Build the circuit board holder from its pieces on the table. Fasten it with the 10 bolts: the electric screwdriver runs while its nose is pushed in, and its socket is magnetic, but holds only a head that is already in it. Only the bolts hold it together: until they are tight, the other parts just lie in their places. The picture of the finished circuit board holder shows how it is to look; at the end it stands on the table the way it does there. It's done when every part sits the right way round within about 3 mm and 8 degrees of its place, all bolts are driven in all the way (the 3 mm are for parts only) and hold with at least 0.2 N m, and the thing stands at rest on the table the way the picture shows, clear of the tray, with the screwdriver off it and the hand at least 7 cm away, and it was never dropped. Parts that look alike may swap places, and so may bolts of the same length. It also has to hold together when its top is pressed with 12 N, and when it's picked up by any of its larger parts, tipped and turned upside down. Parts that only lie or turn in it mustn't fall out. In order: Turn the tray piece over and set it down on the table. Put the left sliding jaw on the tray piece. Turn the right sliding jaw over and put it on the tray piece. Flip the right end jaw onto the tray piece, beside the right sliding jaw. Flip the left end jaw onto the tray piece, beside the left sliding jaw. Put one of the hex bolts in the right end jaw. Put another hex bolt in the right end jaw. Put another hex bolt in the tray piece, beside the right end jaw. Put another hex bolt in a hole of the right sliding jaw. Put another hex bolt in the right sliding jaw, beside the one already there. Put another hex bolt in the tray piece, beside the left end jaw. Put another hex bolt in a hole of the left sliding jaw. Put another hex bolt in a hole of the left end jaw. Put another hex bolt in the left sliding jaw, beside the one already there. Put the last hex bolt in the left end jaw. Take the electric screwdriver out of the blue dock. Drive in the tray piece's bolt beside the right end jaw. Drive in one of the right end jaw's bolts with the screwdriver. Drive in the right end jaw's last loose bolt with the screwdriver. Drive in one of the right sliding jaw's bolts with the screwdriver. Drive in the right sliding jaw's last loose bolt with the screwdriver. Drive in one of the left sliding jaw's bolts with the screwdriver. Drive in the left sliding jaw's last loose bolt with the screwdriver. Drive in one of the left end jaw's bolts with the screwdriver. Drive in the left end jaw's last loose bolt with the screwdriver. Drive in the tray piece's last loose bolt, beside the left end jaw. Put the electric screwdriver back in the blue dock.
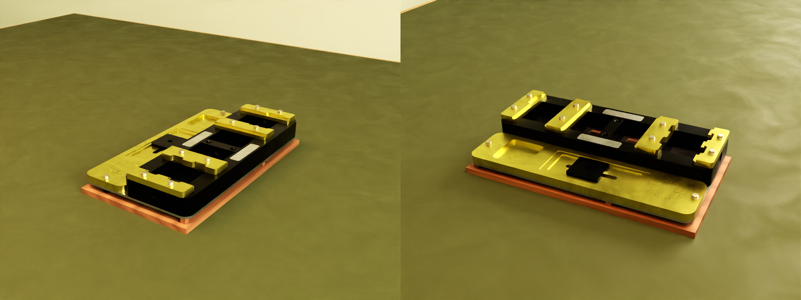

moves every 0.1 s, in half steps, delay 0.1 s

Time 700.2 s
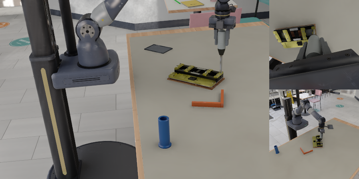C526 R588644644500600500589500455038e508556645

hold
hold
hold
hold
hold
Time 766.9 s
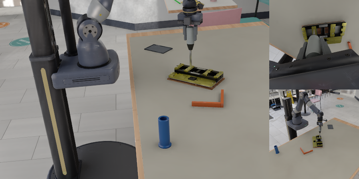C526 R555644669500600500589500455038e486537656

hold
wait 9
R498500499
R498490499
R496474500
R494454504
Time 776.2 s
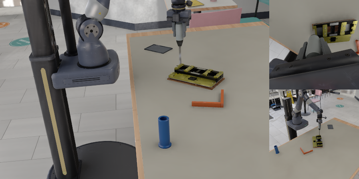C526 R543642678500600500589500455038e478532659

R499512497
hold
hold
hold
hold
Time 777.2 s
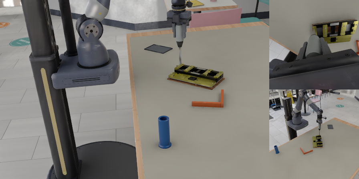C526 R543643678500600500589500455038e478532659

hold
hold
hold
hold
hold
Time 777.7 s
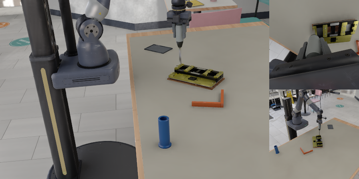C526 R543643678500600500589500455038e478532659

hold
hold
R499508497
hold
hold
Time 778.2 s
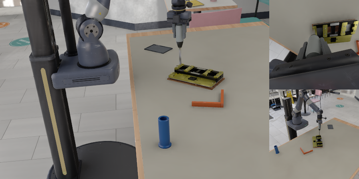C526 R543643678500600500589500455038e479533659

hold
hold
hold
hold
hold
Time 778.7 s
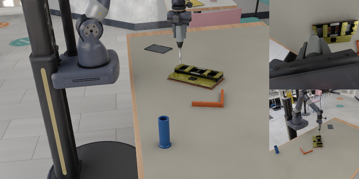C526 R543643678500600500589500455038e479533659

hold
hold
R498508499
hold
hold
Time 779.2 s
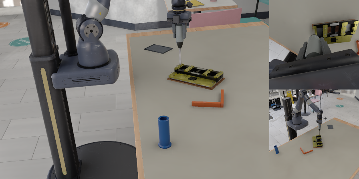C526 R543644678500600500589500455038e479533659

hold
hold
hold
hold
R498508499
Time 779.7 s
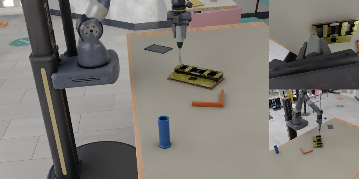C526 R543644678500600500589500455038e479533659

hold
hold
hold
hold
hold
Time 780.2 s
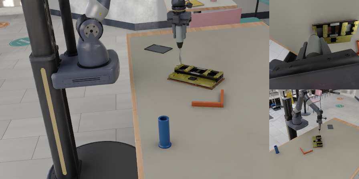C526 R543644678500600500589500455038e479533659

hold
R498508499
hold
hold
hold
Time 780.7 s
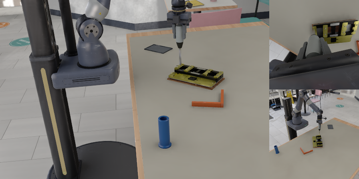C526 R543644678500600500590500455038e479533659

hold
hold
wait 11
R498504499
R498496499
R497484496
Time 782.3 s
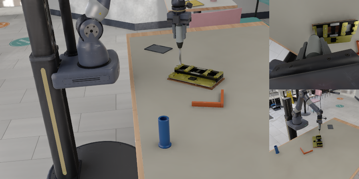C526 R543644678500600500589500455038e479533659

R489474490
R484466483
R482474477
R482488477
R489498486
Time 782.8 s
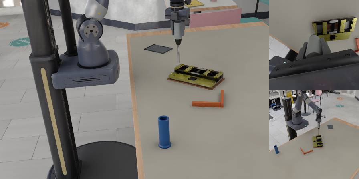C526 R540638674500600500589500455038e473530656

R496502495
R498502499
hold
hold
hold
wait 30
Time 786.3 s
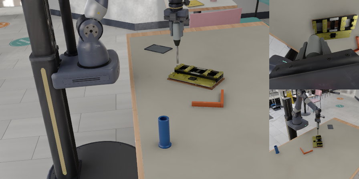C526 R539639673500600500589500455038e473530656

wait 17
R498498495
R496500491
R495500493
R496500495
R497500496
R497500496
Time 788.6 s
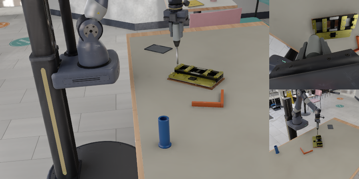C526 R538640672500600500589500455038e473530656

R498500499
R498500499
R498500499
hold
R499500497
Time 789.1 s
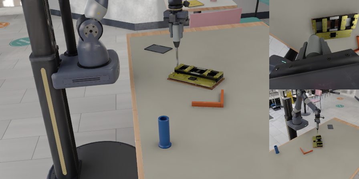C526 R538641672500600500589500455038e473530656

R499502497
R498502499
R498504499
R498508499
R498510499
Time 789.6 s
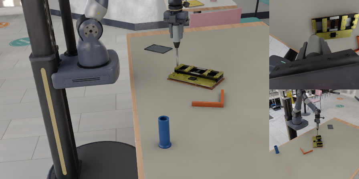C526 R538642672500600500589500455038e474530656

R498510499
R496512498
hold
hold
hold
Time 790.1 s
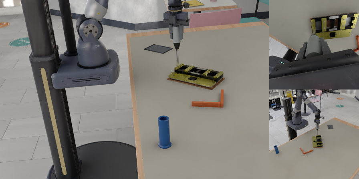C526 R538642671500600498589499455037e475530656

hold
R501510498
hold
R500506500
hold
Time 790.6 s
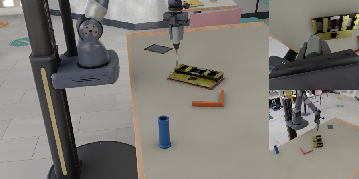C526 R538643672500600500589500455038e475530656

hold
hold
R498508499
hold
hold
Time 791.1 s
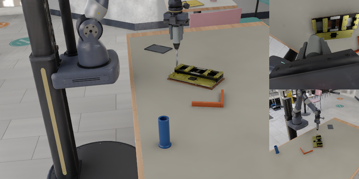C526 R538643672500600500589500455038e475530656

hold
hold
hold
R501508498
hold
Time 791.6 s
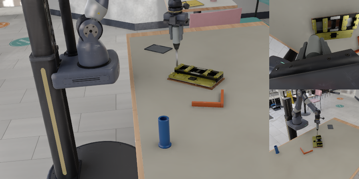C526 R538643672500600500589500455038e475530656

hold
hold
hold
hold
hold
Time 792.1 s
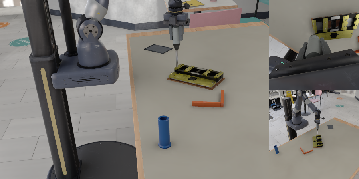C526 R538643672499600500589500455038e475531656

hold
hold
hold
R498508499
hold
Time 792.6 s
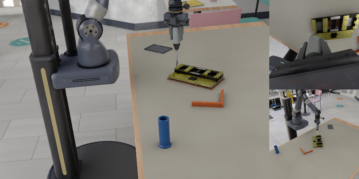C526 R538644672499600500589500455038e475531656

hold
hold
hold
hold
R501508498
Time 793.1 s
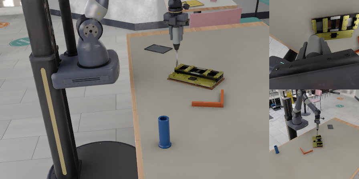C526 R538644672500600500589500455038e475531656

hold
hold
R498508499
hold
hold
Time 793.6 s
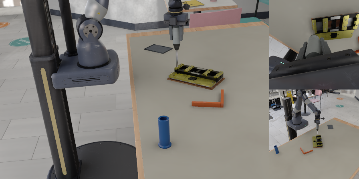C526 R538644672500600500589500455038e475531656

hold
hold
hold
hold
hold
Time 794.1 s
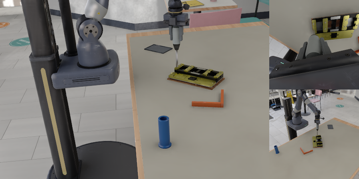C526 R538644672500600500589500455038e475531656

hold
hold
hold
hold
hold
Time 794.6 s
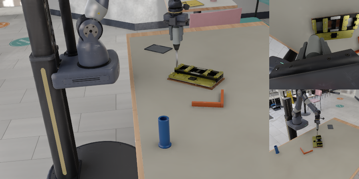C526 R538644672500600500589500455038e475531656

hold
hold
hold
hold
hold
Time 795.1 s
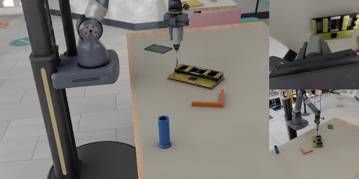C526 R538644672500600500589500455038e475531656

hold
hold
hold
hold
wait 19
R500496500
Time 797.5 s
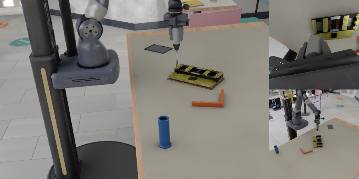C526 R538644672500600500589500455038e475531656

R499482497
R490466488
R481454477
R472478467
R468512461
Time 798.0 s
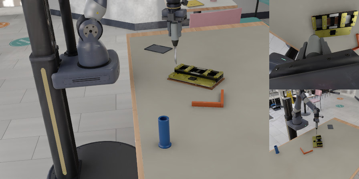C526 R534638667500600500589500455038e469528654

R477526470
R489522486
R496516495
R497510496
hold
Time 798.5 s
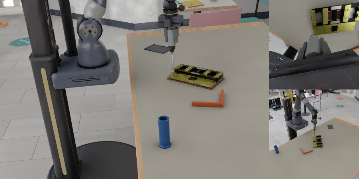C526 R531644663500600500589500455038e470528653

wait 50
R497498496
R496500494
R495500493
R495500493
R497500496
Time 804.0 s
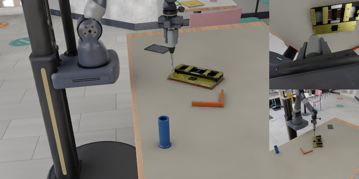C526 R531644662500600500589500455038e470528652

R498502499
hold
R498500499
hold
R499500497
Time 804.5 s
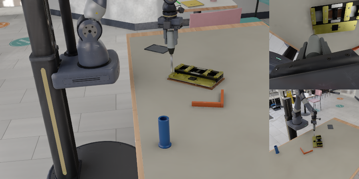C526 R531645662500600500589500455038e470528652

hold
R500500500
R500502500
R500502500
R498506499
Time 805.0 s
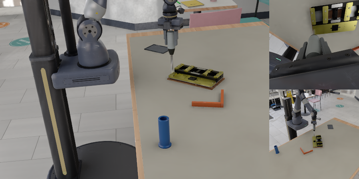C526 R531646662500600500589500455038e471528652

R498510499
R498510499
R498512499
hold
hold
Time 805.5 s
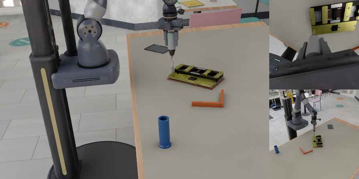C526 R531647662501600498589498455038e472529653

hold
hold
hold
R499512502
hold
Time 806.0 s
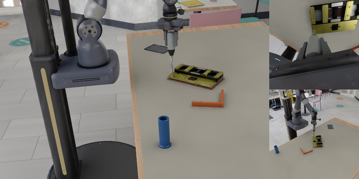C526 R531647662499600498589500455038e472529653

hold
hold
hold
hold
hold
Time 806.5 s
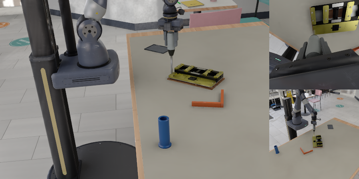C526 R531647662499600499589500455038e472529653

R500510500
hold
hold
hold
hold
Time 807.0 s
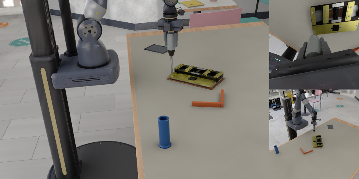C526 R531648662499600499589500455038e472529653

hold
R500508500
hold
hold
hold
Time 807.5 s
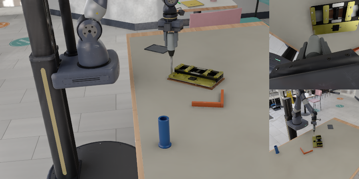C526 R531648662499600499589500455038e473529653

hold
hold
R500508500
hold
hold
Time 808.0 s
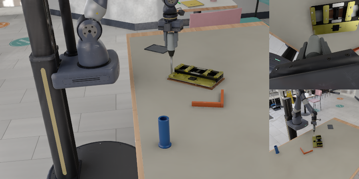C526 R531648662499600499589500455038e473529653

hold
hold
hold
R501508498
hold
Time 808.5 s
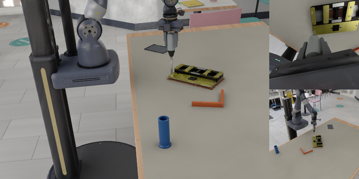C526 R531648662499600499589500455038e473529653

hold
R500508500
hold
hold
hold
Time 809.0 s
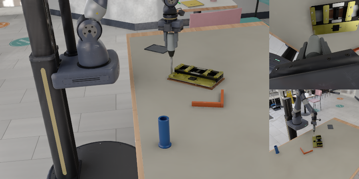C526 R531649662499600499589500455038e473529653

hold
hold
hold
R500508500
hold
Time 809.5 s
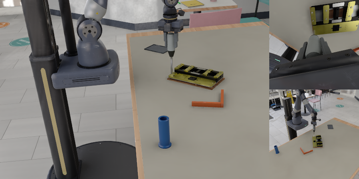C526 R531649662499600499589500455038e473529653

hold
hold
hold
hold
hold
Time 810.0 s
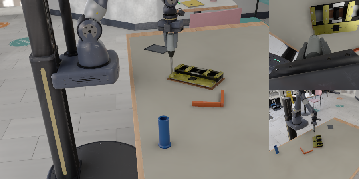C526 R531649662499600499589500455038e473529653

hold
hold
hold
hold
hold
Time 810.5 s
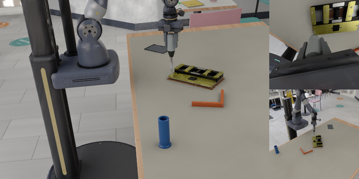C526 R531649662499600499590500456038e473529653

hold
hold
hold
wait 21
R501504498
R501494498
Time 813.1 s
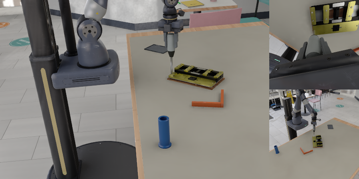C526 R531649662499600499589501455038e473529653

R499480497
R498460483
R495442461
R490442432
R487454412
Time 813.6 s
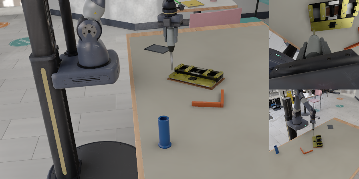C526 R530638654500600500589500455038e464526649

R484462400
R484468395
R485472398
R486474396
R486476396
